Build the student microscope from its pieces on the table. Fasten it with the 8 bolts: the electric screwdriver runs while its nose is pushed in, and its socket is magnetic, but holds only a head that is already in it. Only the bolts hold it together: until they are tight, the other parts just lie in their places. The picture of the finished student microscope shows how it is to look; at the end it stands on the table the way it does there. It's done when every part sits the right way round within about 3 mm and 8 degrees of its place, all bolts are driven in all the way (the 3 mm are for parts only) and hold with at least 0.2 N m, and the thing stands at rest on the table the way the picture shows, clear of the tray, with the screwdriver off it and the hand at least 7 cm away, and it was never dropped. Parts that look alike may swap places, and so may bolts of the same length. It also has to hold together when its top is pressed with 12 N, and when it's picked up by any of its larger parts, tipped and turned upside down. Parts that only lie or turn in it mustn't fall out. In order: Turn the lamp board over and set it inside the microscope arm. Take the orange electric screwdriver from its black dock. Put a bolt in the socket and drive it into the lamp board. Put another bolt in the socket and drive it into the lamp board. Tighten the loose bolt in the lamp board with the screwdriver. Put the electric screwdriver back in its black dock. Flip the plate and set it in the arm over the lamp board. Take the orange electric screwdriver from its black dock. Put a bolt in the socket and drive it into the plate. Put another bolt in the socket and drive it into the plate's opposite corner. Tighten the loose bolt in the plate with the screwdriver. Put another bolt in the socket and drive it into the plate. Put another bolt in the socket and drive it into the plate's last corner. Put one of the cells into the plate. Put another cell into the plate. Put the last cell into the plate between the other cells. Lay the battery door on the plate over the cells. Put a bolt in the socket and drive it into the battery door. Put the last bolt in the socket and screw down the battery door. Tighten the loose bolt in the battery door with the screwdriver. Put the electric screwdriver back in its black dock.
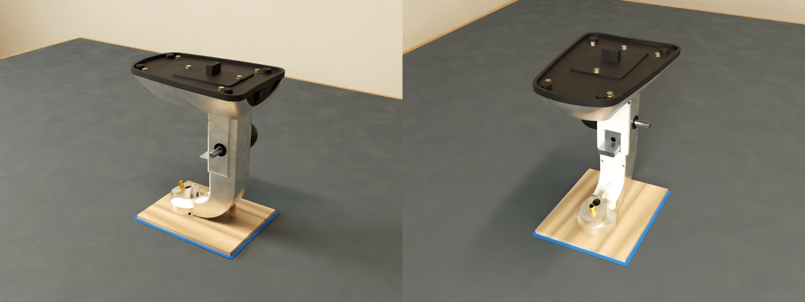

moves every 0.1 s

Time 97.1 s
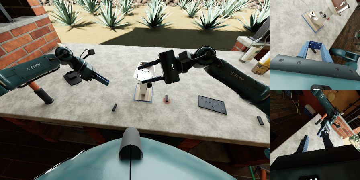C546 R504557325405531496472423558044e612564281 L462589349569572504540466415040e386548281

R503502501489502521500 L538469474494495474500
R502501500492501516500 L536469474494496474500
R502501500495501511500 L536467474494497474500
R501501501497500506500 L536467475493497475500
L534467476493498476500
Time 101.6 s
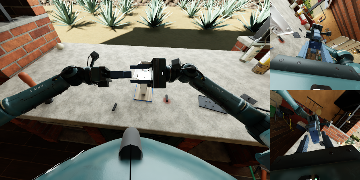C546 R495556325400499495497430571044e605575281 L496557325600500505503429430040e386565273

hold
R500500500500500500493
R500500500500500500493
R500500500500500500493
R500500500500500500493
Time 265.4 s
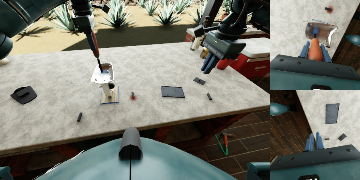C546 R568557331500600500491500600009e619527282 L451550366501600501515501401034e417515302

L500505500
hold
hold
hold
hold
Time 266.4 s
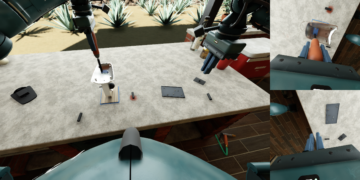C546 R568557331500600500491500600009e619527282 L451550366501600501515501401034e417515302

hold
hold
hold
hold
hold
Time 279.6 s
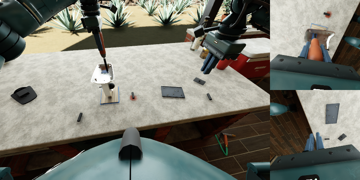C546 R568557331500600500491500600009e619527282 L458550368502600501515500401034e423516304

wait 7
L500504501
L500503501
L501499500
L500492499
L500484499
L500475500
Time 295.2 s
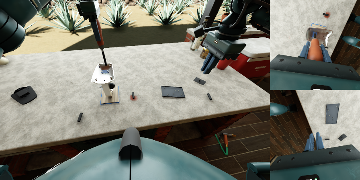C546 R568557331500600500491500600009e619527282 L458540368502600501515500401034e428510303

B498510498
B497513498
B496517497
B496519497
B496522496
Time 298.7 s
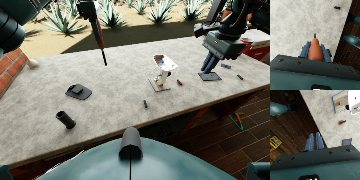C546 R568557331500600500491500600009e620527282 L458540368502600501515500401034e428510303

B499507499
hold
hold
hold
hold
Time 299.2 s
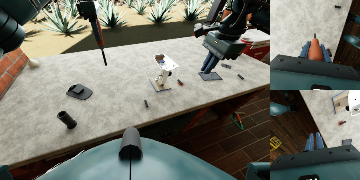C546 R568557331500600500491500600009e619527282 L458540368502600501515500401034e428510303

hold
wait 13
L499499498
L497500495
L493502490
L487504483500499500500e468499491
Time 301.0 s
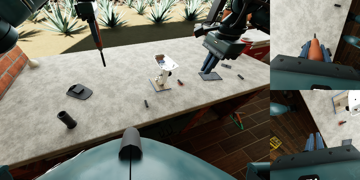C546 R568557331500600500491500600009e619527282 L457541365502600501515501401034e424511302

L481506475e458496485
L475507467500498500500e452495478
L473508463
L472508461499498500500
L472508460
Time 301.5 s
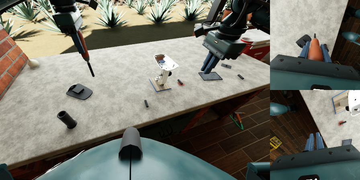C546 R568557331500600500491500600009e619527282 L444545347501600501518501402034e400511291

L470509458499498500500
L470510458
L470510458499498500500
L471510458e467509462
L471509456500498500500
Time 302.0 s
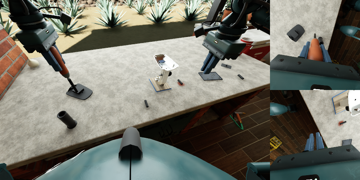C546 R568557331499600500491500600009e619527282 L429551325501600501521501402034e381516274

L471509457
L472510462499498500500
L475512468
L481510475499499500500
L487508482
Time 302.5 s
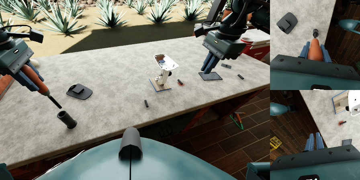C546 R568557331500600500491500600009e619527282 L417556309502600501523501403034e370523254

L492505490
L496503496
L499501499
hold
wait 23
L500501500
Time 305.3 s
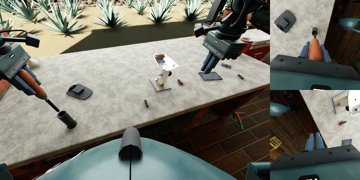C546 R568557331500600500491500600009e619527282 L415558306502600501523500403034e368525251

L499503501
L499508501
L500512501
L500518500
L500522500
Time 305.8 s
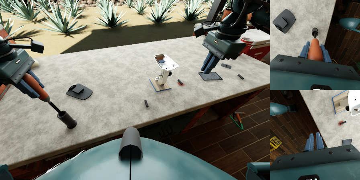C546 R568557331500600500491500600009e619527282 L415563307502600501523500403034e368526250

L500526500
L500528501
L500529500
L500528500
L500524499
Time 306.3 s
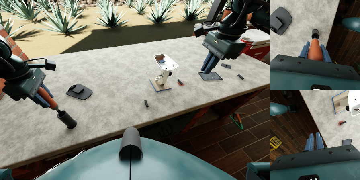C546 R568557331500600500491500600009e619527282 L415578307502600501524500403034e367530248

L499519500
L499513500
L500509500
L500504500
hold
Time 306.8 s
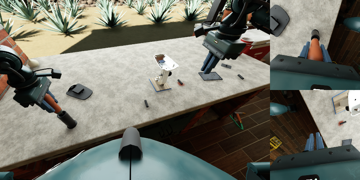C546 R568557331500600500491500600009e619527282 L415585307502600501523500403034e367532248

hold
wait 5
L500500500
L501503500
L501505500
L500506500
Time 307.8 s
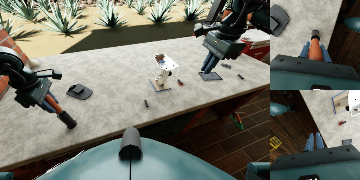C546 R568557331500600500491500600009e619527282 L415586307502600501524500403034e367532248

L500505499e500497498
L500504499
L501503500
L500503500
L500502500
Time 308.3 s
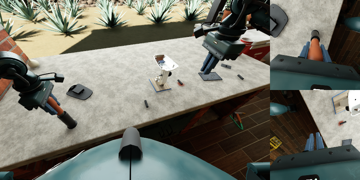C546 R568558331500600500491500600009e619527282 L415590307502600501523500403034e367532248

L500502500
L500503500
L500503500
L500503500
L500499500500500500500
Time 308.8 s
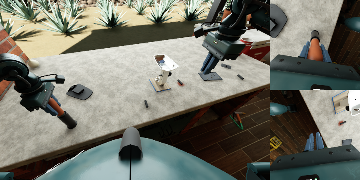C546 R568558331500600500491500600009e619527282 L415591307502600500523500403034e367532248

L499498501
hold
hold
hold
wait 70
L499500500501499501522
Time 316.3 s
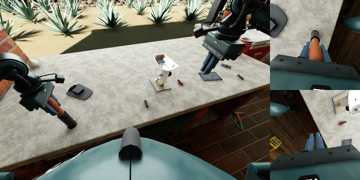C546 R568558331500600500491500600009e619527282 L415591307502600500523500403034e367532248

hold
hold
hold
hold
hold
L500500499
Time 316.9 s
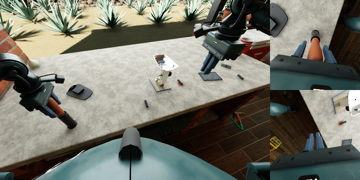C546 R568558331500600500491500600009e619527282 L415591307501600501524501403056e367532248

L500498499
L501494499
L501488500
L501481501
L501474502
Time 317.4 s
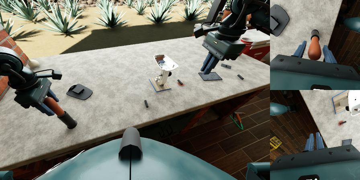C546 R568558331500600500491500600009e619527282 L415585307502600501524501403056e367531247

L501468501500501500500
L501462500500502500500
L500461503500503500500
L498462508500505500500
L496469517500506500510
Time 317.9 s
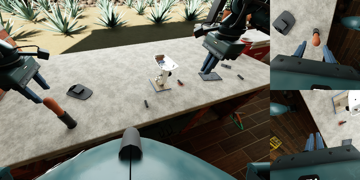C546 R568558331500600500491500600009e619527282 L415567308502600501520501402056e368528250

L493476526500508500500
L491485536500509501500e510489524
L490493545500510501500
L489498550501510501500
L488502552501510500500
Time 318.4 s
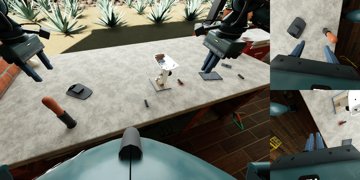C546 R568556331500600500491500600009e619526282 L410559330501600501502501400066e373522263

L488506550501509500500
L490511546501509501500
L493519540501510501500
L494529534501510501500
L494539528501510501500
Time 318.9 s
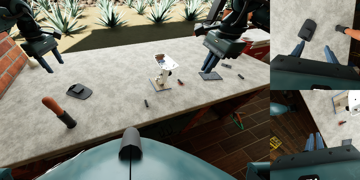C546 R568557331500600500491500600009e619526282 L406566350501600501486501401066e382523278

L494546522501510501500
L495549519501510501500
L496550518501510500500e510516513
L496551518500510500500
L496550517500509501500
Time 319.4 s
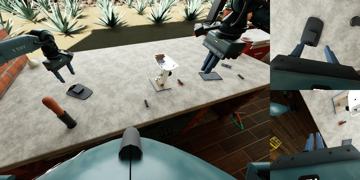C546 R568557331500600500491500600009e619526282 L403591360501600501469501405066e388532286

L496548515501508501500
L496544513501507501500
L498539510501505500500
L500531507500504500500
L500522504
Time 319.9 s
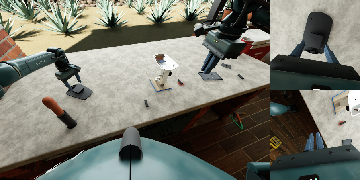C546 R568557331500600500491500600009e619526282 L402612366501600501458501409066e396542292

L500513502
L500507500
hold
hold
hold
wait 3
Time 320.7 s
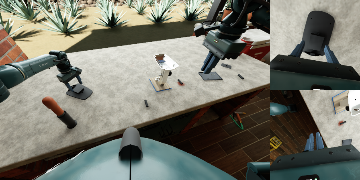C546 R568557331500600500491500600009e619526282 L402616367501600501458501409066e397544292

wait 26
L500501500
L499504499
L499508499499500501500
L499513498
L500516499499500501500
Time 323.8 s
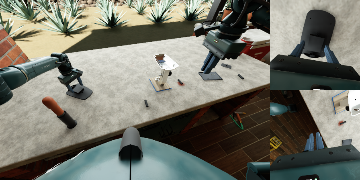C546 R568557331500600500491500600009e619526282 L401620366500600500458500409066e398546293

L500515499
L501510500
L500505500
hold
hold
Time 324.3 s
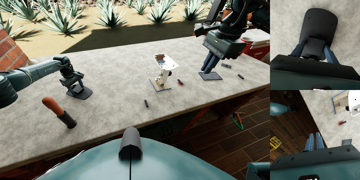C546 R568557331500600500491500600009e619526282 L402624366499600500458500409066e400548294

L500500500500500500460
L500500500500500500460
L500500500500500500460
L500500500500500500460
L500500499500500500490
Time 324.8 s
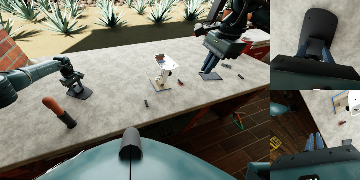C546 R568557331500600500491500600009e619526282 L402624366499600500458500409048e400548293

L500500499500500500490
L500500500500500500490
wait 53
L500498500
L500494500
L500487500
